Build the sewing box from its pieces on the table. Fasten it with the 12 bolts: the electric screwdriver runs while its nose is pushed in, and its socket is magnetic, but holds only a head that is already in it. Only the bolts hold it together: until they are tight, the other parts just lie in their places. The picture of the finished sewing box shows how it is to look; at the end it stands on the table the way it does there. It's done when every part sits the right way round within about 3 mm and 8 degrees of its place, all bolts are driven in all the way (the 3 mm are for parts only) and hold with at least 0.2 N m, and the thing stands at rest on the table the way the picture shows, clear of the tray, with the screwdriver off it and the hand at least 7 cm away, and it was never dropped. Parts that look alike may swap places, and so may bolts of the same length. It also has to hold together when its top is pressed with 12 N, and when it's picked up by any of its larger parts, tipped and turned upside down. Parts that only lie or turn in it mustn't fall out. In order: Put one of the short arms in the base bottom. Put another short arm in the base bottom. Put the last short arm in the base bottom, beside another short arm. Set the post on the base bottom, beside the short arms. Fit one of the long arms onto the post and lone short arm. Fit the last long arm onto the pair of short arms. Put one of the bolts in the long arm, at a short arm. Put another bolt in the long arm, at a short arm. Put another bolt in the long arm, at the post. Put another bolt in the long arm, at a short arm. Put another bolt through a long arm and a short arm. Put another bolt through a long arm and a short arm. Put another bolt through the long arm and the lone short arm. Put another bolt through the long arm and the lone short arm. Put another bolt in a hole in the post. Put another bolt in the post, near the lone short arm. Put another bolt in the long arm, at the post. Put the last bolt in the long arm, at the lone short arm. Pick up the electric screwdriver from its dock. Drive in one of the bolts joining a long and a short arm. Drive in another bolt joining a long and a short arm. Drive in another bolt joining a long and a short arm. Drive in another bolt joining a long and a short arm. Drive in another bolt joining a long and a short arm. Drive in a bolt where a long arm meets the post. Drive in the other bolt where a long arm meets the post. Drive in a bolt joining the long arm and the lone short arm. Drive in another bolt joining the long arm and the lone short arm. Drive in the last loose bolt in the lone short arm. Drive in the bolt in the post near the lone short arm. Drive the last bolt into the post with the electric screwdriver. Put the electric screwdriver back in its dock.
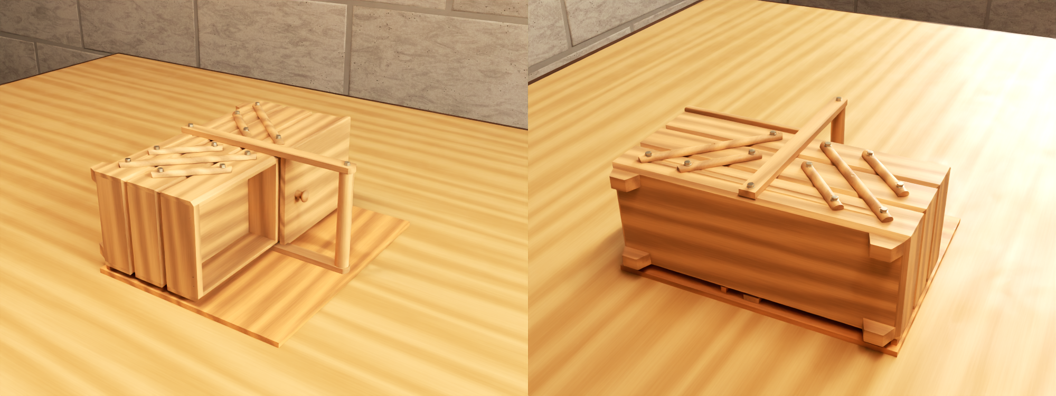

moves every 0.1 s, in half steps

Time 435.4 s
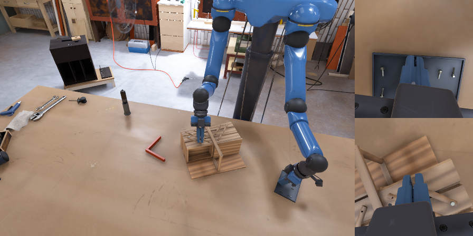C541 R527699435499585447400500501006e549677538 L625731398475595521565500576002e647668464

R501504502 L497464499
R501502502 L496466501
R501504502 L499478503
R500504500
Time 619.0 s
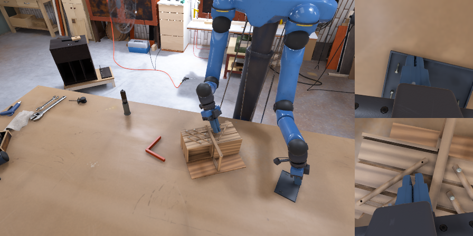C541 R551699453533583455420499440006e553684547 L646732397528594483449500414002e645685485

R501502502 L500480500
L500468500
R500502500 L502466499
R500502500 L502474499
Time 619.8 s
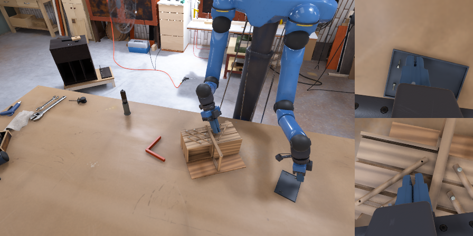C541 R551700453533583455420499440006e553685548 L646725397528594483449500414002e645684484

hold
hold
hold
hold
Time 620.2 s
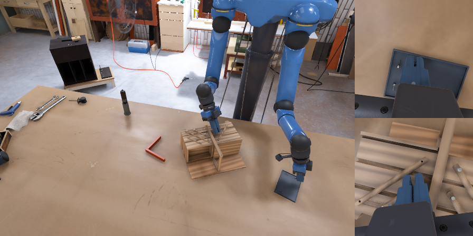C541 R551700453533583455420499440006e553685548 L646725397528594483449500414002e645684484

hold
hold
hold
hold
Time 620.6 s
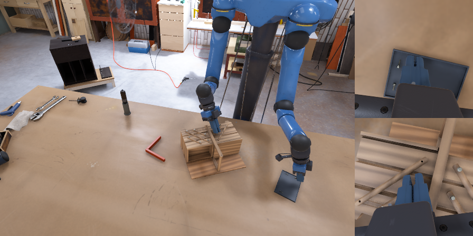C541 R551700453533583455420499440006e553685548 L646725397528594483449500414002e645684484

hold
hold
hold
hold
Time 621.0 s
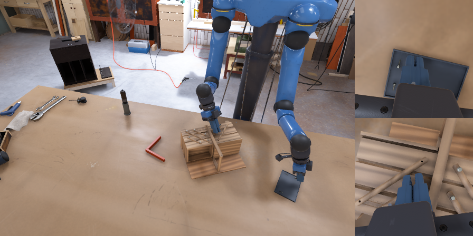C541 R551700453533583455420499440006e553685548 L646725397528594483449500414002e645684484

hold
hold
hold
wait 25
R501504502502500499514
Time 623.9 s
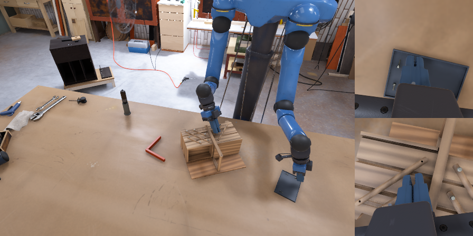C541 R551700453533583455420499440006e553685548 L646725397528594483449500414002e645684484

R501504502502500499504
R501502502
R500486500 L486494502502500506500
R501470497498498501491 L468486502503502512500
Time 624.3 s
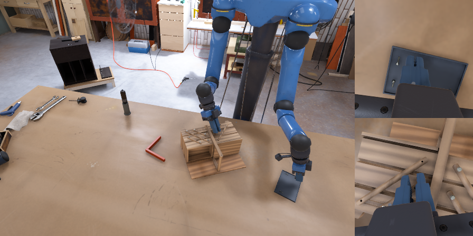C541 R551698453533583456420500440010e552684548 L644724397526595484448499414002e645684483

R509464484494496500500 L448478504504506520500
R518464465487492499500 L428472508507508529500
R525466445480486497500 L417466508509508533500
R530472430475480497500 L412462507509508533500
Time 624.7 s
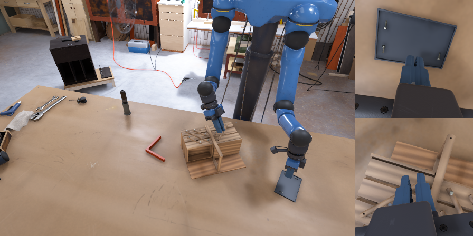C541 R555691444538577449425493434011e552681543 L628718398504599488445492417002e643682481

R534474424471480499500 L409462509510508535500
R534472424471480499500 L407464509508508536500
R534472424471480499500 L408464511508508536500
R534474424471480499500 L411462510510508535500
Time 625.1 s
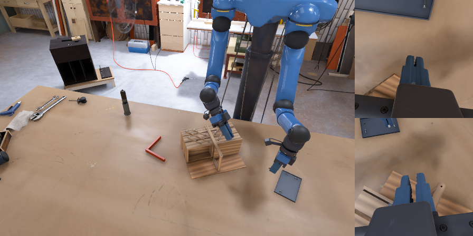C541 R563685426547565441436479426011e552675535 L607710400478597494443482420002e640679477

R535476426471482497500 L413460509510508535500
R534476428471482497500 L412460512508508536500
R527488439478486498500 L409458511508508536500
R520504453485490500500 L409458509508508536500
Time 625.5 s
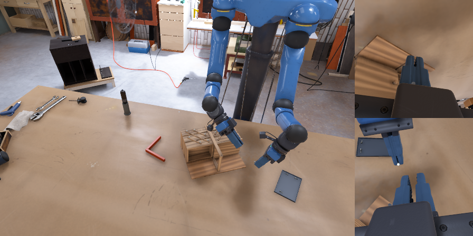C541 R570682412556553437445467423011e552667526 L588701402453588502444472422002e637676474

R513516467491494499500 L412458507510508535500
R507522480496498500500 L421460508508508531500
R503516490 L439468505505506524500
L460480503503504518500
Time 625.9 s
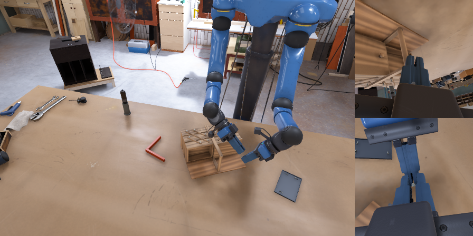C541 R571685408558551436447465423011e553663523 L572694403436577509447465423002e634672470

L481488501
hold
hold
L500500500
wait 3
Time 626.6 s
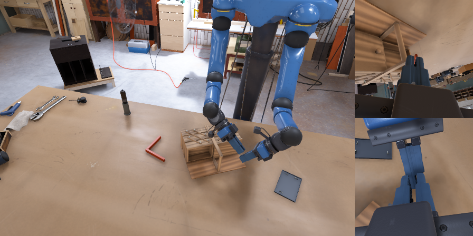C541 R571685408557551436446465423011e553663523 L571693403434575510447464423002e634671470

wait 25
R499502498
R499508492
R500510489
R501508491
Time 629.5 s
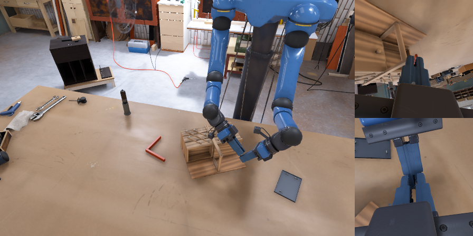C541 R571687406557551436446465423011e553661522 L571693403434575510447464423002e634671470

R500506496
hold
hold
R501500502500500500489
hold
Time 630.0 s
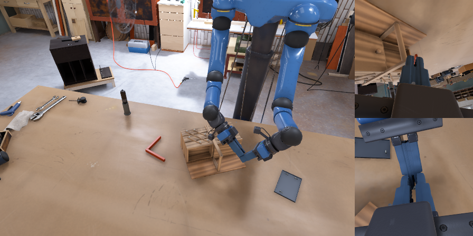C541 R571688406557551436446465423011e553660521 L571693403434575510447464423002e634671470

hold
hold
hold
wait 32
L500500500500500500514
